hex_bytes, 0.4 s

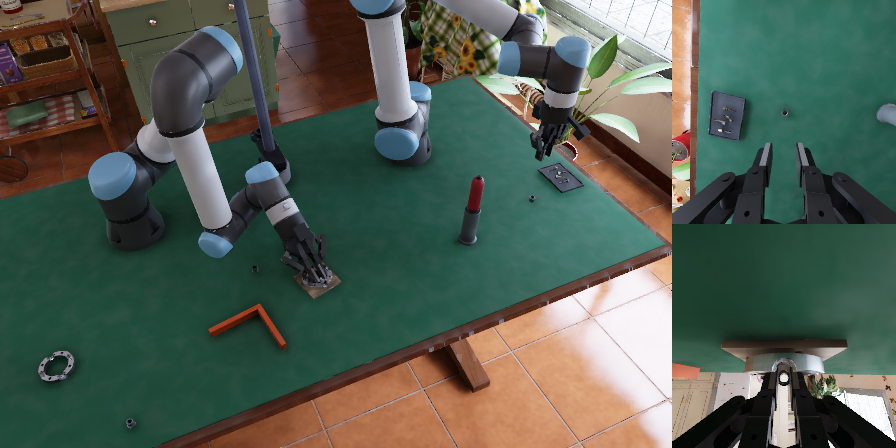R -86 1032 870, 47 61 -63, 80 0 60, 12. L 512 887 1143, 1 100 0, -81 1 -58, 26. Camera 1825, -3 71 71, 100 4 0

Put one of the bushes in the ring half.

8147FC808800800800EA7800800800800800800B1C
